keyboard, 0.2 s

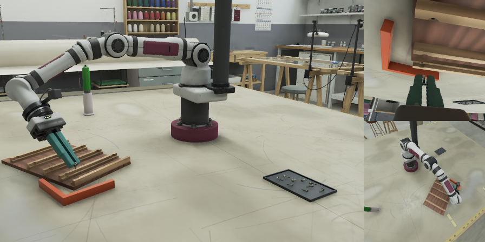R -268 321 796, 62 68 -39, 51 3 86, 6. Camera 379, 0 26 97, 100 0 0

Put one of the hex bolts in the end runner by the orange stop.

> a5 f11 s1 i1 e2 l1 x6
